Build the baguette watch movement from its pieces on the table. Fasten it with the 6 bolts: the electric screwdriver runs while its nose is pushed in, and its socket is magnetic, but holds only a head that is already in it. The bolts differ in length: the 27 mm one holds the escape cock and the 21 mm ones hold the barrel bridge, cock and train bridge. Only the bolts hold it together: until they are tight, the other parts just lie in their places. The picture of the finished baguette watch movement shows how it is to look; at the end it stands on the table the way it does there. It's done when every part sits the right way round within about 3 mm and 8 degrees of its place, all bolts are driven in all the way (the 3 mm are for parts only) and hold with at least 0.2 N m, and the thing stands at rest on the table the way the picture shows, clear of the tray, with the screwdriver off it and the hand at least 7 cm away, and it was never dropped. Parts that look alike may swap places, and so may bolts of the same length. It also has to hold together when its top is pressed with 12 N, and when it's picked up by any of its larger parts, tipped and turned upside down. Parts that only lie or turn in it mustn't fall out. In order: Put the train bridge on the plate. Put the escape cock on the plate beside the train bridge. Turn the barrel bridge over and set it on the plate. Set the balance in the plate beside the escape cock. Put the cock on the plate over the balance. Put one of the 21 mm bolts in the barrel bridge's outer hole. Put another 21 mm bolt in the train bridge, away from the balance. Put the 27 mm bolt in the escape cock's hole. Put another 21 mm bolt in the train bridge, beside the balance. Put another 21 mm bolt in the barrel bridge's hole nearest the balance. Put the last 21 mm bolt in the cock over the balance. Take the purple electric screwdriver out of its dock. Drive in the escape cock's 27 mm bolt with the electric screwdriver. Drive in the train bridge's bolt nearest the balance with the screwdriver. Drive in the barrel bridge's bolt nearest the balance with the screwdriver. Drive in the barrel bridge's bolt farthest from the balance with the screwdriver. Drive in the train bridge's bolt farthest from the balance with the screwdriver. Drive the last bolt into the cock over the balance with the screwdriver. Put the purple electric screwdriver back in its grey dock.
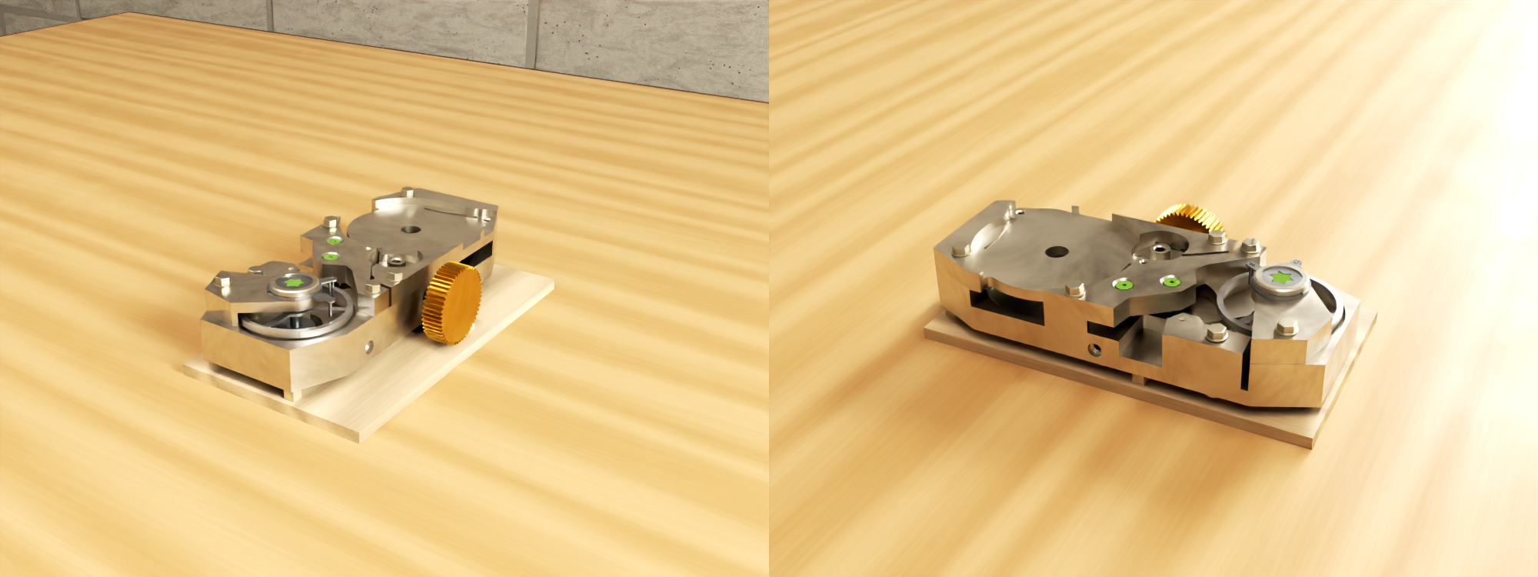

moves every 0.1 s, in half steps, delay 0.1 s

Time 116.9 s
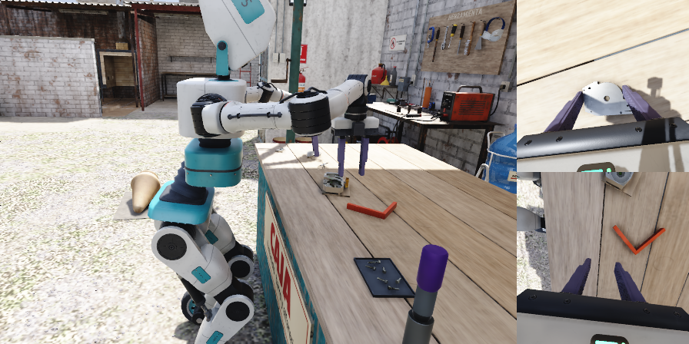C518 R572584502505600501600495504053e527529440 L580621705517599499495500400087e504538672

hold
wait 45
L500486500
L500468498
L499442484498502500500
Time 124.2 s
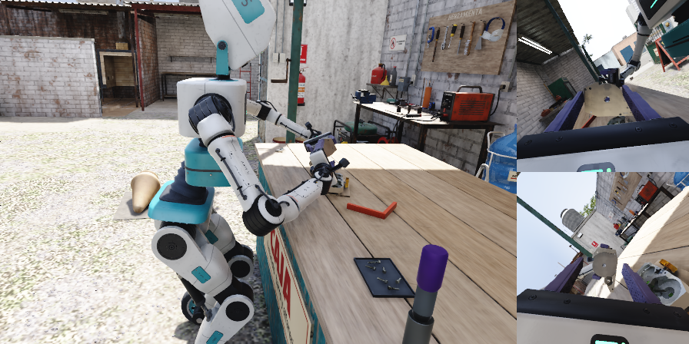C518 R566583570524486596550587500087e504593445 L565581585495486401409542499086e502559671

R498500500 L492492450494500496500
L499494474
L500498490500500500500
hold
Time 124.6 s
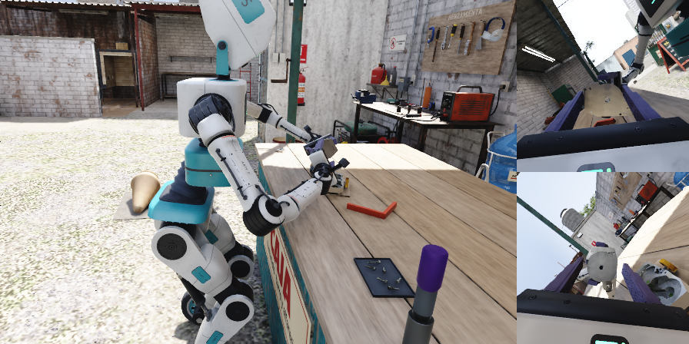C518 R566583570524486596550587500087e504593446 L564580575495483402411545497086e504562669

hold
hold
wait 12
R500500502502500498500
R496502506502498494500
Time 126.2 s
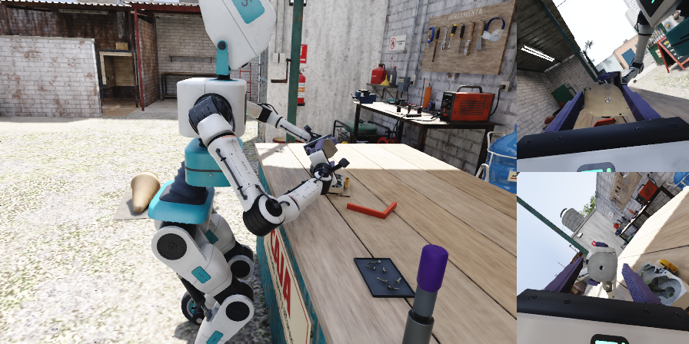C518 R566583570524486596550587500087e504593446 L564580575495483402411545497086e504562669

R495504512504498492500
R495504518
R497502520500500498500
R499500516
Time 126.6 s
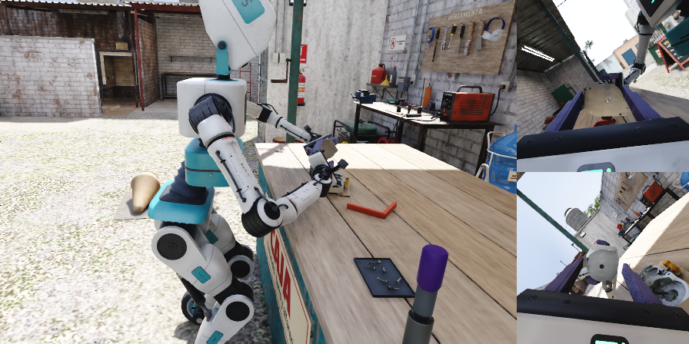C518 R565584573522483596554584503087e503597449 L564580575495483402411545497086e504562669

R499500512
R499500510
R498500506
hold
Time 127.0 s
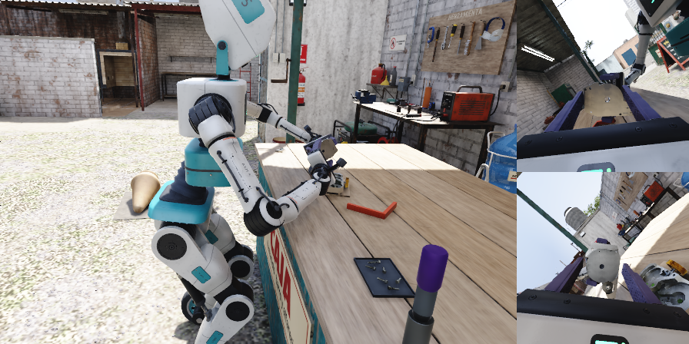C518 R565584576522483596554584502087e504597451 L564580575495483402411545497086e504562669

hold
R500498502
hold
R500500500
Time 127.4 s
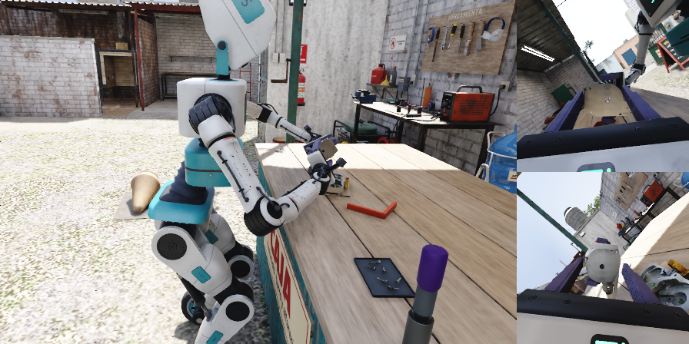C518 R565583576522483596554584502087e505597451 L564580575495483402411545497086e504562669

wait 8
R500498500500500498460
R500498500500500498460
R500498502500500500460
R500500502500500500460
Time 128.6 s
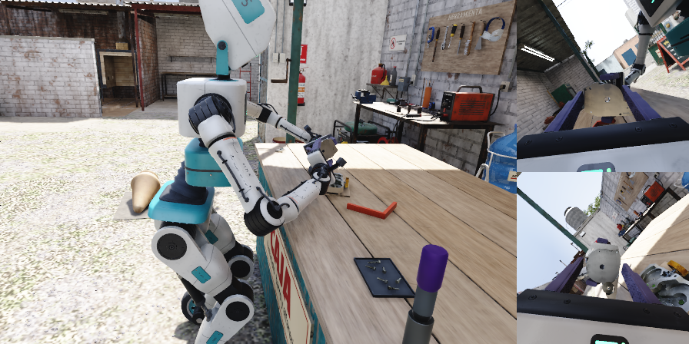C518 R565583576522483596554584502077e505597451 L564580575495483402411545497086e504562669

R500498502500500500490 L500500500
R500498502500500500490
R500498500500500500490
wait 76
L500500500500500500515
hold
hold
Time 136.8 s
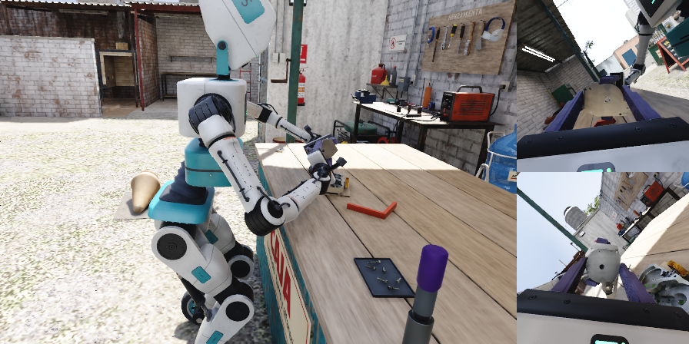C518 R565584576522484596554584502074e505597451 L564580575495483402411545497086e504562669

hold
R500498500502500500500
hold
R500498496 L498500504
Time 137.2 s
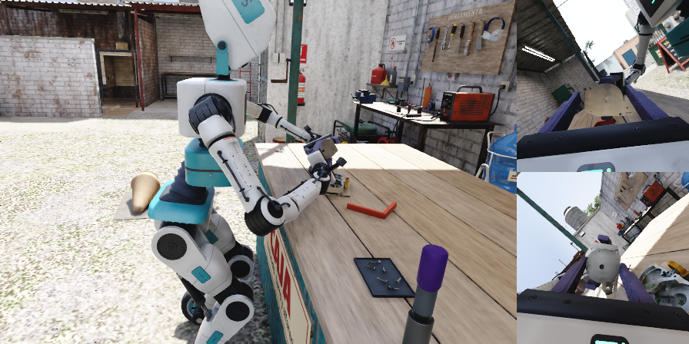C518 R565583576522484596554584502074e505597451 L564580575495483402411545497101e504562669

R499494482500498500500 L499500522e498490504
R505486476494494500500 L500502544502500500460
R517474485478482499500 L503504568506498502460
R528472503464468496500e603388485 L508508586516494507460
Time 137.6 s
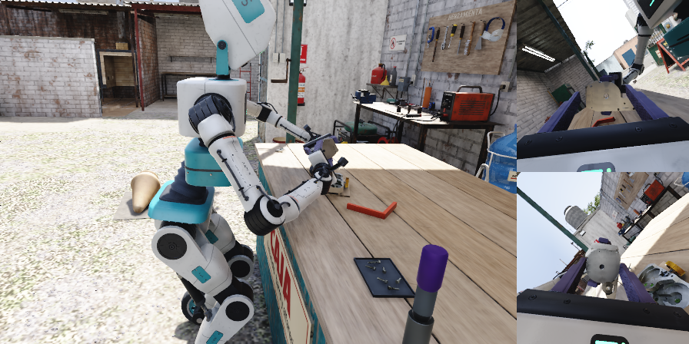C518 R565582573520485597554584502074e506594448 L564580580495483402411545497101e503560670

R533488518457460490500 L513514591533488514500
R529506529455458484500 L512522587547482522460
R524514533455460478500 L514522583553476525460
R522518531457462472500 L516524581555472525460
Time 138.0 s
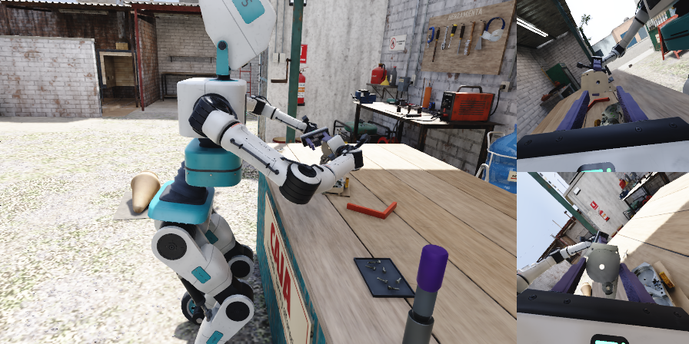C518 R571580577491515598561579493074e528571453 L566583599504506400406535498060e494552677

R517520529458464466500 L516526579553470523479
R517524529460468462500 L518530579551468523500
R515530529458476458500 L522530579551466523500
R515534527456482456500 L524530577551464521500
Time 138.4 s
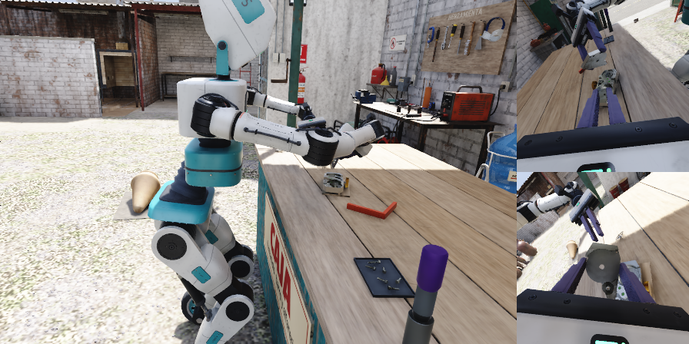C518 R575585583474551582580559490074e541553474 L570589617521547414403520488017e482543682

R511536521454488456500 L526530575551460517500
R509538518454492456500 L526532575547460516500
R509542516450496460500 L526534577541464512500
R509548514452502466500 L522534573530472508500e510488498
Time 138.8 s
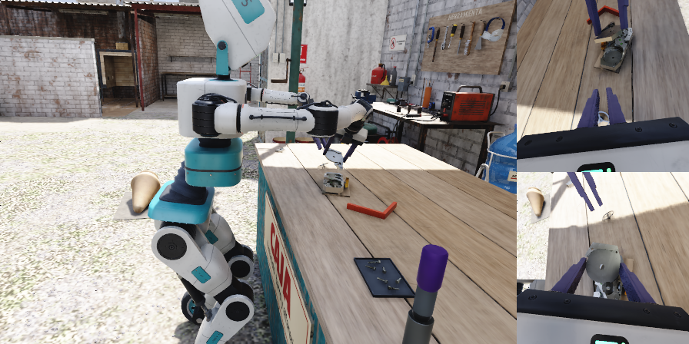C518 R578594588489582555596524484074e543538489 L575596634532577445407515466017e479540682

R508554510463504476500 L515526557518484505500
R508554504477502487500 L510516534
R504546500490502495500 L505510514
R500526498498500498500 L500502504
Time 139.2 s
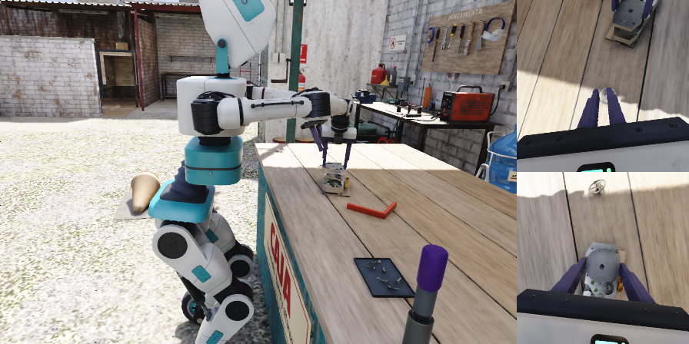C518 R580606590506595529598500480074e540533505 L579601646535586462412517456017e481538682

R498508498
hold
hold
hold
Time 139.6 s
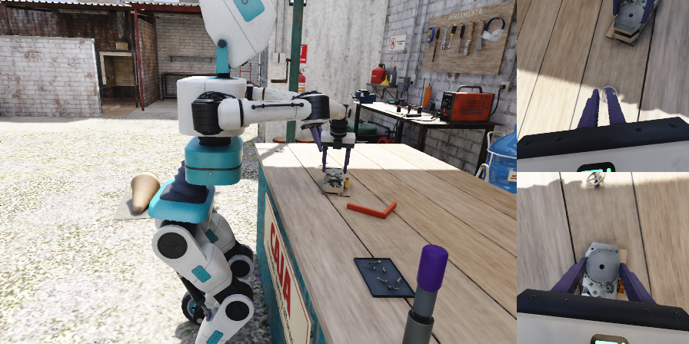C518 R580609590506596528598499480074e540534505 L579602647535586462412517456017e481538682

R500498500
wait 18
R500498500502500500500
R502502500502500504500
R502508500502500508500
R502508502502502506500
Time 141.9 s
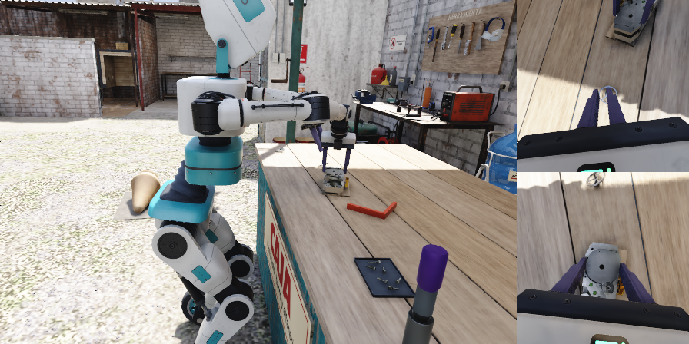C518 R580610590505596529598501480074e540535505 L579602647535586462412517456017e481538682

R500506500502502504500 L500500500
R500506498
R502504498
R500502498
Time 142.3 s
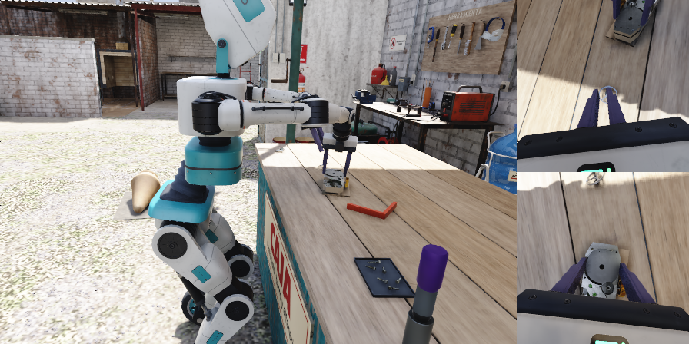C518 R581612590502595530598505479074e540538506 L579602647535586462412517456017e481538682

hold
R498502498
R498500500
R496498500
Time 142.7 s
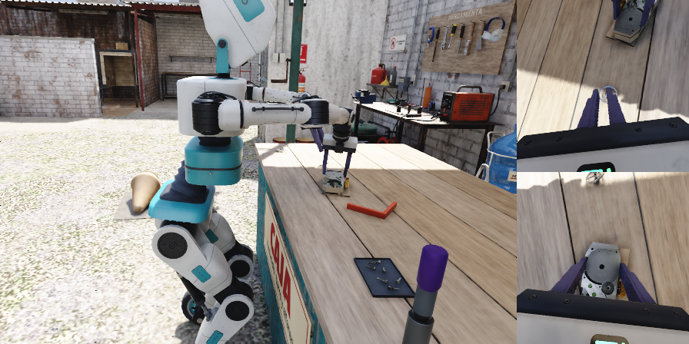C518 R580613590502595530598505479074e540538506 L579602647535586462412517456017e481538682

R496500500
R496500500500500496500
R496504500500500494500
R498504500500500494500
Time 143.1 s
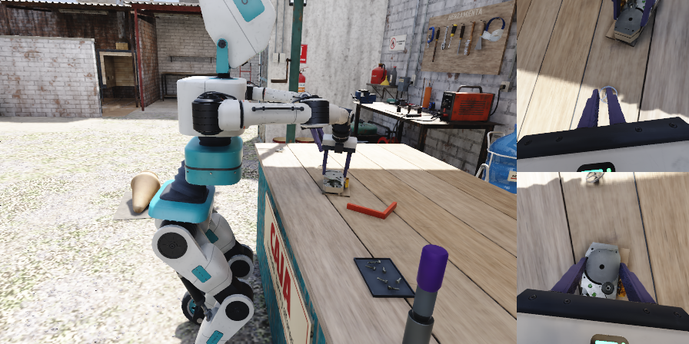C518 R580613590504595530598503479074e541537505 L579602647535586462412517456017e481538682

R498504500
hold
hold
hold
R498502500498500498500
